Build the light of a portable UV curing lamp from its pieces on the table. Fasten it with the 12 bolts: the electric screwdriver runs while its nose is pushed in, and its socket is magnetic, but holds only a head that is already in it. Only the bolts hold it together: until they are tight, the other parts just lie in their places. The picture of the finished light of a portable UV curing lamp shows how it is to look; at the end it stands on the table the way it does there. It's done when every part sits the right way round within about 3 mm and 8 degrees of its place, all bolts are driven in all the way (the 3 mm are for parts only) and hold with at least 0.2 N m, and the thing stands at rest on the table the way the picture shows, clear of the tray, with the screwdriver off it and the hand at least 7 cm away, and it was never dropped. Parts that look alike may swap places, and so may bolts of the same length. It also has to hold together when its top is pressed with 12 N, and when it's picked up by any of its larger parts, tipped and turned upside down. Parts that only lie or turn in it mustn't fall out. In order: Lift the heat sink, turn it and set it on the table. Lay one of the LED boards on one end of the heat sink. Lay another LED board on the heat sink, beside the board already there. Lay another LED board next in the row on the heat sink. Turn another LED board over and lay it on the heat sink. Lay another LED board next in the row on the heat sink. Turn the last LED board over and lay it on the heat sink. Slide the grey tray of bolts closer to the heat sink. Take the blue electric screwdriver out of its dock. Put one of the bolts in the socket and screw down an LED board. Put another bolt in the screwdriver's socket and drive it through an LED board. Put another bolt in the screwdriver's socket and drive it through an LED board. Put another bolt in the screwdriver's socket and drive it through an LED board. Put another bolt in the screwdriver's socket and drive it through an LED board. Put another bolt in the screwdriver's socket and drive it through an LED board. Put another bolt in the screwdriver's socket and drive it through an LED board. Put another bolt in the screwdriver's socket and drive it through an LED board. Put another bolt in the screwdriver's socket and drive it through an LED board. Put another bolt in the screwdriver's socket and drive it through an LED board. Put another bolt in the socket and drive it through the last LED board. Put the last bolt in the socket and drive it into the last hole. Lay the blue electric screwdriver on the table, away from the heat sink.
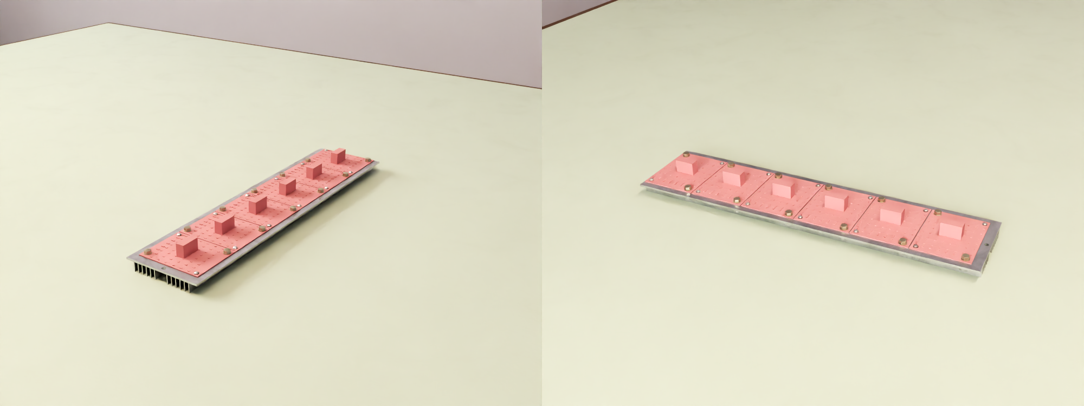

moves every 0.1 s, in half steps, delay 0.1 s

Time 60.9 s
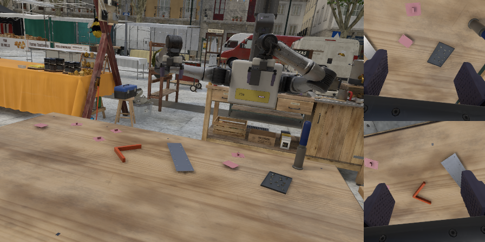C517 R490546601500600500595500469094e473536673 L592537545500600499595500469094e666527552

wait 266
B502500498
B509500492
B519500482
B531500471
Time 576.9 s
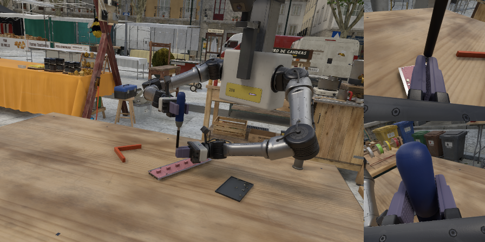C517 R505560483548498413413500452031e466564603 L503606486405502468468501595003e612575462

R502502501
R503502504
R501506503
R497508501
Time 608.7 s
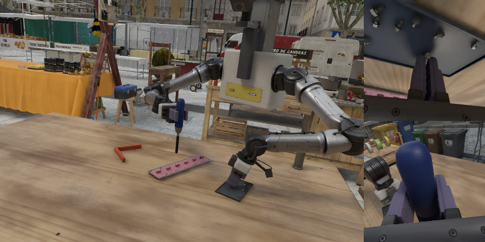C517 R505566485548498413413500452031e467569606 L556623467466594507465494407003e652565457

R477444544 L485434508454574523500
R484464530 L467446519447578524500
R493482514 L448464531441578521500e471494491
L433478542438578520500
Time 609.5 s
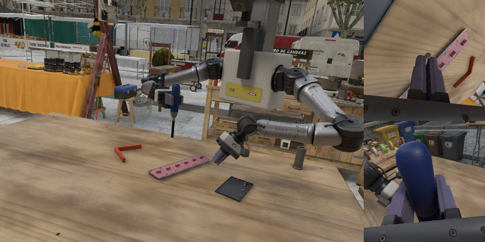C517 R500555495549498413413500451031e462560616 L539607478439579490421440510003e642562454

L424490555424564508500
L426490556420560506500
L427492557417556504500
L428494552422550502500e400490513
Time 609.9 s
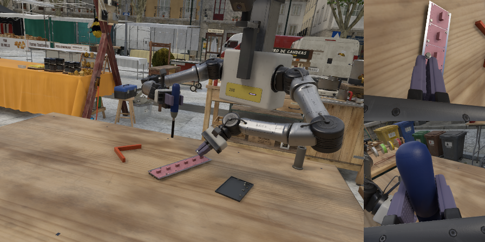C517 R500555495548498413413500451031e462560616 L523605489428566480444461573003e624564455

L430496540441536501500
L432498527464522499500
L439500518485510499500
L449502512496502500500
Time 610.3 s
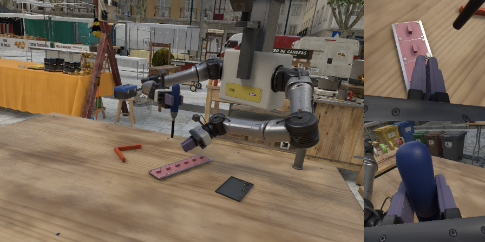C517 R499555495548498413413500452031e462561616 L508605497421556474467498594003e605563458

L463502506
L478502504
L490500502
hold
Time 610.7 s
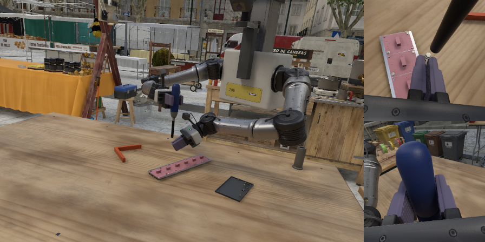C517 R499555495548498413413500452031e462560616 L500605499421555473468500595003e598563461

R500498500
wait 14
R500500500
R496508503
R495516504
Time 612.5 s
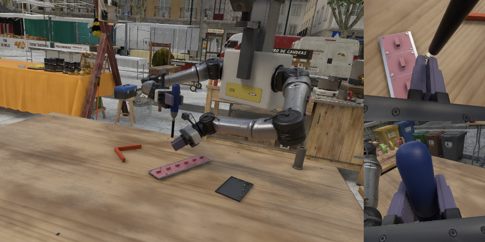C517 R500555495548498413413500452031e462560616 L500605499421555473468500595003e597563461

R495518504e503510506
R499516502
R498514499
R501512498 L498500499499500502500
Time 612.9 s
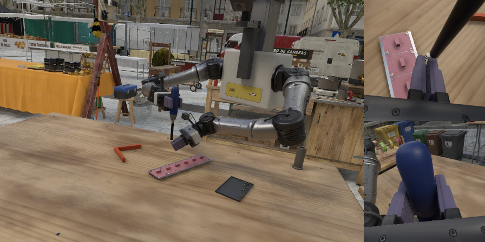C517 R499558496548498413413500452031e463563617 L500605499421555473468500595003e598563461

R501508498 L498500499496500512500
L494498499492500523500
R500504500 L494500499489500530500
L494498499489500530500
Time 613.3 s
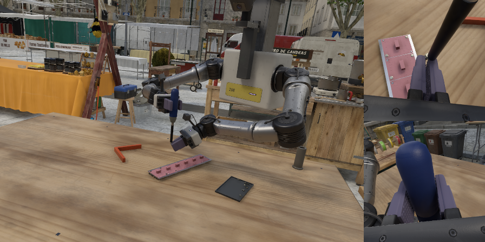C517 R499560495548498413413500452031e463564617 L499605499417548472468500595003e599566462

R500504500 L494498499489500530500
L495496497491500531500
R500504500 L495496497490500533500
L496496498490500533500
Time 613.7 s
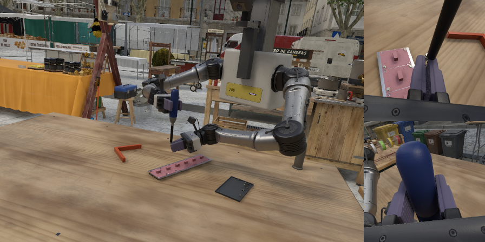C517 R499560496548498413413500452031e463565617 L498606499409528469468500595003e602574465

L496496498489500530500
L496496500490500528500
R498504499 L496496500494500520500
hold
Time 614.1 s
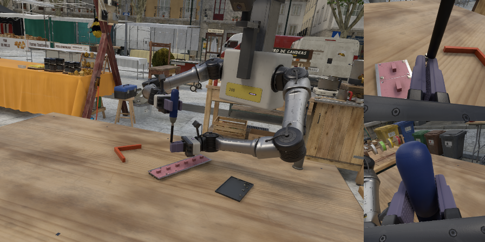C517 R499560496549498413413500451031e464565617 L497606498405506468468501595003e605582468

R498504499
R498502499
R498496499
R498490499 L500496500
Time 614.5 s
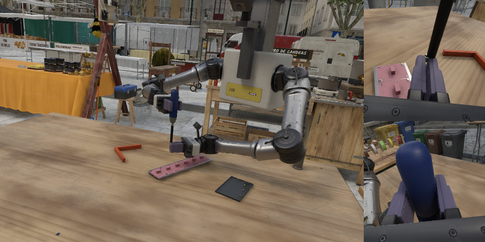C517 R499560496549498413413500451031e463565617 L497606498405502468468500595003e605583469

R500488500
R500486500
hold
hold
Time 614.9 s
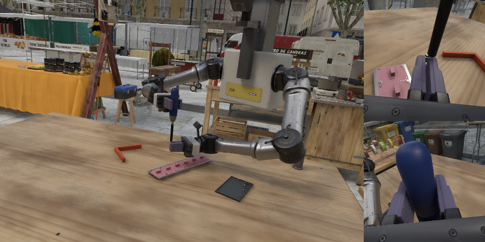C517 R499558496548498413413500452031e463563617 L497605498405502468468500595003e605582469

hold
hold
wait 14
R500502496
R499506493
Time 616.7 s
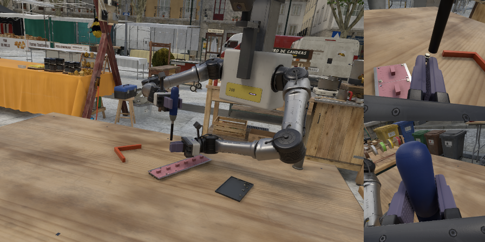C517 R499558496548498413413500452031e463563617 L497605498405502468468500595003e605583469

R501508494
R500508496
R501506498
R502502501
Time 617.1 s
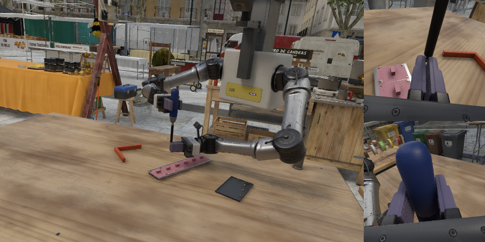C517 R499560494549498413413500451031e463564616 L497605498405502468468500595003e605583469

R501502503
R496502503 L498496499499500502500
R496502500
R495502497
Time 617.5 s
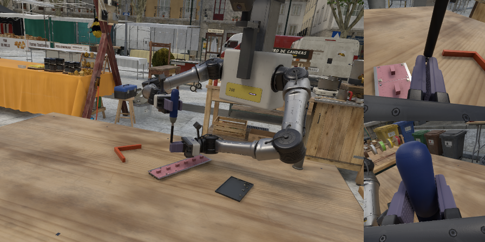C517 R499560495549498413413500451031e464565616 L497605498405502468468500595003e605583469

R498502495
R503502495
R505500498
R504500502
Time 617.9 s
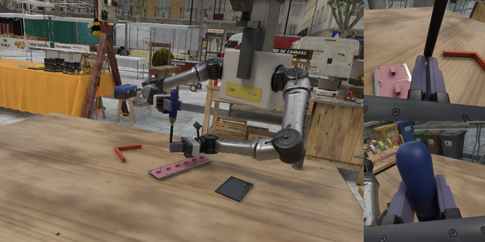C517 R499560494548498413413500452031e463564615 L497605498405502468468500595003e605583469

R501504503
R499508502
R498510499 L500498500
R498512499
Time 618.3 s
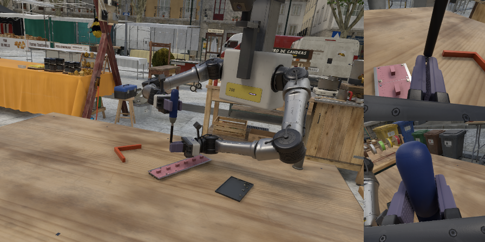C517 R499560495548498413413500452031e464565616 L497605498405502468468500595003e605583469

hold
R500508500
hold
hold
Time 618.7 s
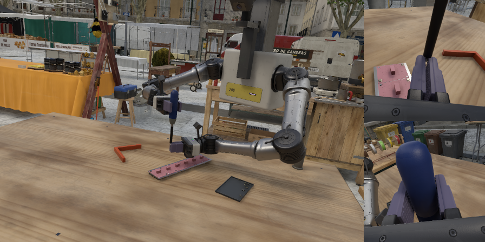C517 R499561494548498413413500451031e464566616 L497606498405502468468500595003e605583469

hold
hold
R500498500 L500500500500500500500
R500500500
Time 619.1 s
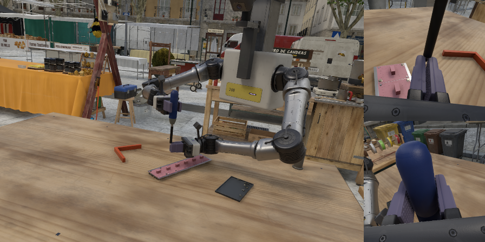C517 R498561494548498413413500452031e464566616 L497605498405502468468500595003e605583469

hold
hold
hold
R503502499 L501498498
hold
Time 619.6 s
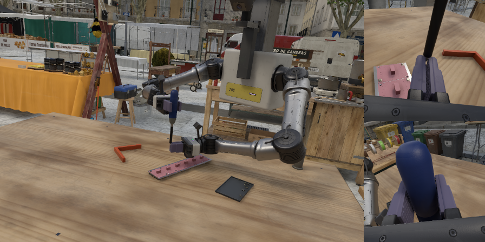C517 R498561494548498413413500452031e464565616 L497606498405502468468500595003e605583469

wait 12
L500498500500500500514
L500498500500500500511
R500502500
L498498499499500502500
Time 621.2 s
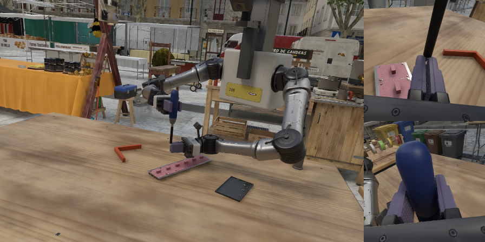C517 R499561494548498413413500452031e464565616 L497606498405503468468500595003e605583469

hold
hold
hold
hold
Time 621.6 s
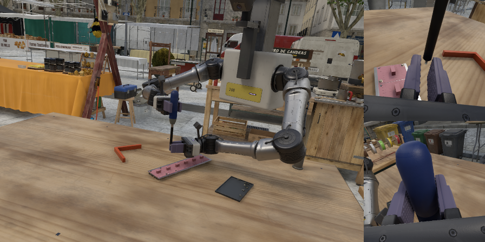C517 R499561494548498413413500452031e464566616 L497605498405502468468500595013e605583469

hold
L512502504502502492500
L527504509505504482500
R500506500 L544520511509506469500
R500518500 L554544510512510455500
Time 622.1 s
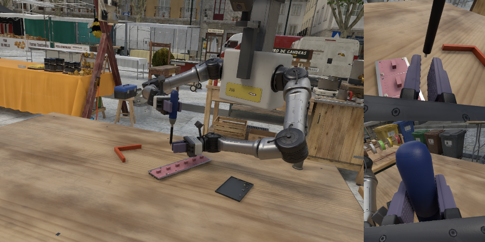C517 R499561494549498413413500451031e464566616 L500606500405510470470501595013e607581468

R503536499 L550554508513510453500
R504554500 L540550505510508463500
R504566502 L523532503508506477500
R502568501 L508514502
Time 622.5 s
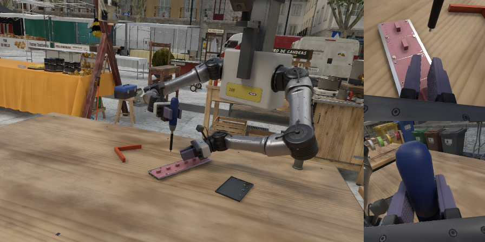C517 R499570494548498413413500452031e466571616 L510616501411539478476500597013e611576463

R503554499
R501538498
R500518500
hold
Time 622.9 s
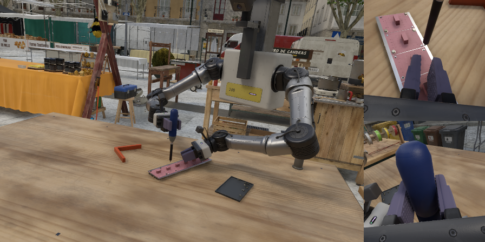C517 R500581495549498413413500451031e471580617 L511617501412542479477500597013e611575462

hold
hold
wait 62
L500500500498500499486
R498502499 L492496494499506497500
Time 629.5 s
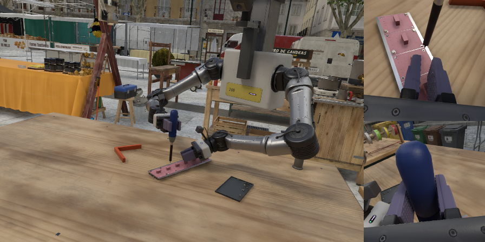C517 R500581495548498413413500452031e472581617 L510617501412542479477500597013e611575462

R498506499 L482490486501512494500
R499508497 L469492477501520489500
R501508498 L460500472501526485500
R498508499 L470512480501520489500
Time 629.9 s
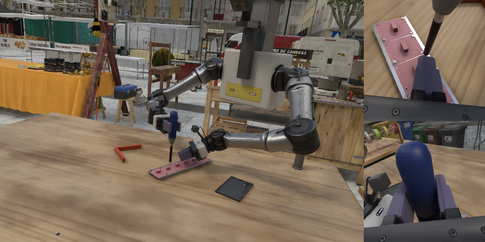C517 R500582494548498413413500452031e472582617 L506616498412547488487501599000e610569460

R497508501 L486520493
R499506502 L500522504501502498500
R501506503 L503514504
R498504499
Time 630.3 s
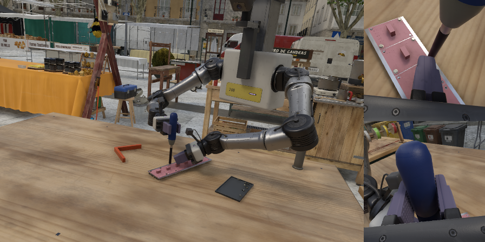C517 R499584495549498413413500451031e473583617 L503619497413550494494501600000e607566459

R497502496
R501500498 L502508501
R504498500
R504498502
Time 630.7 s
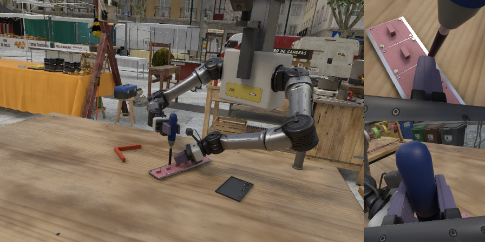C517 R499585494548498413413500452031e473583617 L503619496413549494494501600000e607566459

R502498505
R499500506
R496500503
R496500498
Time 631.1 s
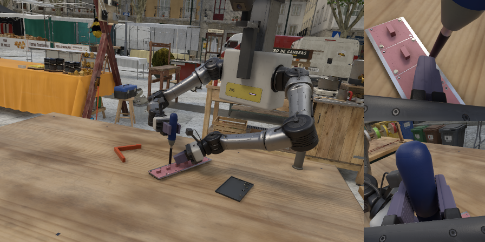C517 R499585495548498413413500452031e473584617 L503619496413549494494501600000e607566459

R497500496
R500500496
R504500497
R503500499
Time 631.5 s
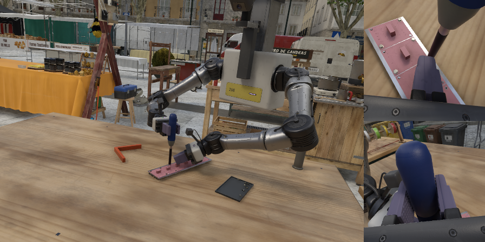C517 R499585494549498413413501451031e473584617 L503619496413549494494501600000e607566459

R501502503
hold
hold
hold
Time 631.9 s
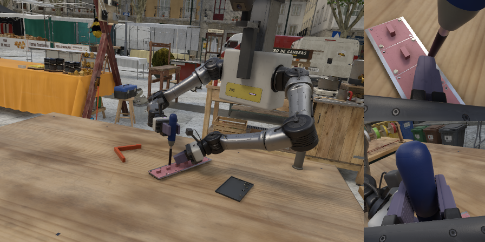C517 R499585494548498413413500452031e474584617 L503619496413549494494501600000e607566459

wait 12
R499504502
hold
R502504501
R503504504
hold
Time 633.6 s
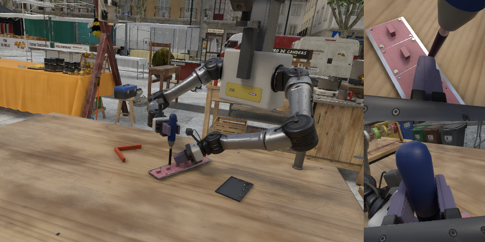C517 R499585494548498413413500452031e474584617 L503619496413549494494501600000e607566459

R498504504
R497504501
R496504498
R499504497
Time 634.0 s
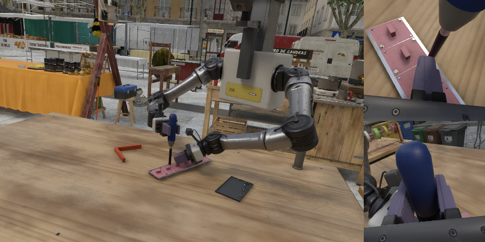C517 R499585495548497413413501451031e474585617 L503619496413549494494501600000e607566459

R504504497
R506504501
R504504505
R502504505
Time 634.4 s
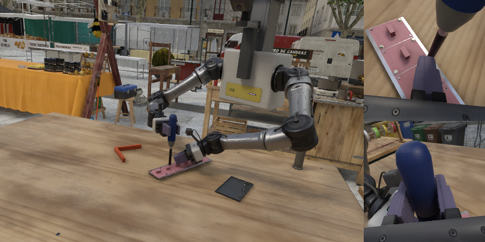C517 R499585494548498413413501451031e474584617 L503619496413549494494501600000e607566459

R500506504
R499506502
R500508500
R500510500
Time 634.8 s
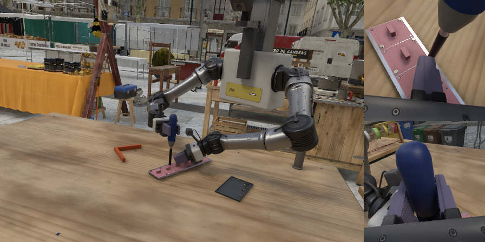C517 R499586495548497413413500452031e474585617 L503619496413549494494501600000e607566459

R502510501
R504510502
R504510502
R504512502
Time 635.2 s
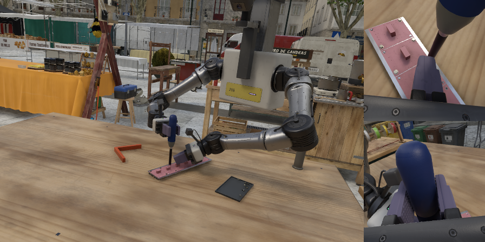C517 R499586494548498413413501451031e474585617 L503619496413549494494501600000e607566459

hold
hold
hold
hold
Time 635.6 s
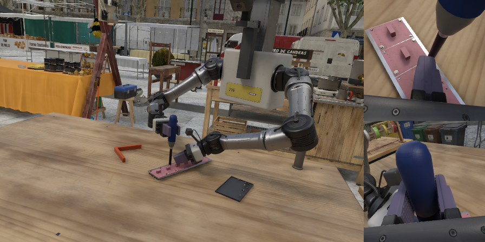C517 R499586494549498413413500451031e474585617 L503619496413549494494501600000e607566459

hold
hold
hold
R503514504
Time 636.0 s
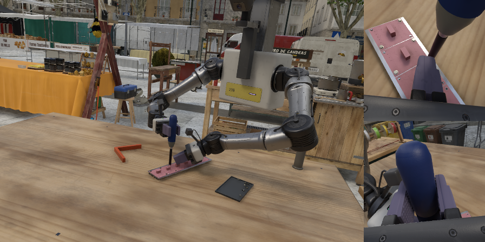C517 R499586494549498413413500451031e474585617 L503619496413549494494501600000e607566459

hold
hold
hold
hold
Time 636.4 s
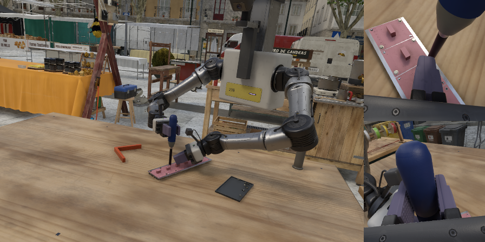C517 R499586494548498413413500451031e475585617 L503619496413549494494501600000e607566459

hold
hold
R502516501
hold
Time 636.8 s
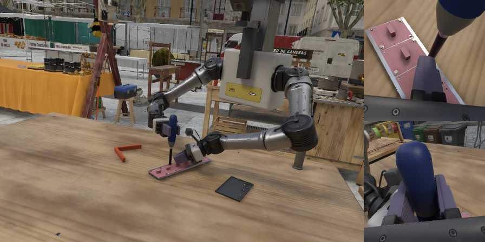C517 R499586494549497413413500451031e475585617 L503619496413549494494501600000e607566459

R503516504
hold
hold
hold
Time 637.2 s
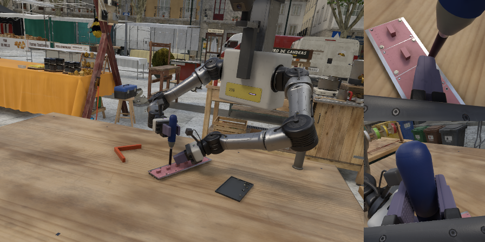C517 R499586494549497413413500451031e475585617 L503619496413549494494501600000e607566459

hold
hold
hold
hold
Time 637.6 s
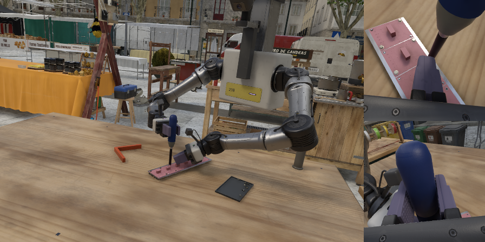C517 R499586494549497413413501451031e475585617 L503619496413549494494501600000e607566459

hold
hold
hold
R504516502
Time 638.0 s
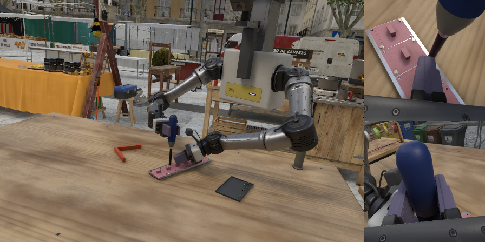C517 R499586494549497413413500451031e475585617 L503619496413549494494501600000e607566459

hold
R503516504
hold
hold
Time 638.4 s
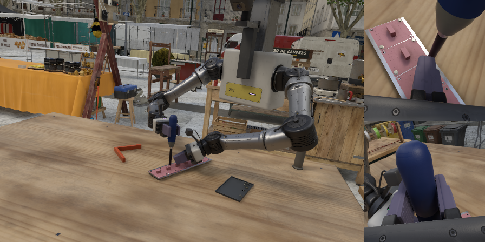C517 R499586494549497413413500451031e475585617 L503619496413549494494501600000e607566459

hold
hold
hold
hold
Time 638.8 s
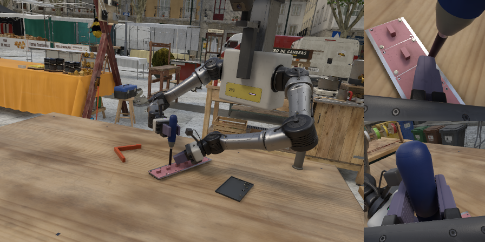C517 R499586494549497413413500451031e475585617 L503619496413549494494501600000e607566459

hold
hold
hold
hold
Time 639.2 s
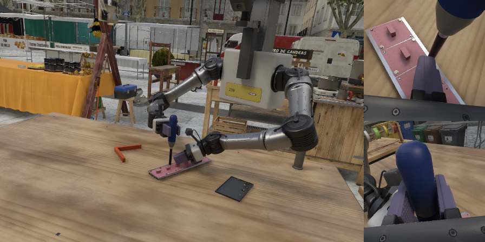C517 R499586494549497413413500451031e475585617 L503619496413549494494501600000e607566459

R500512504
R500506504
R497502505
R497498505
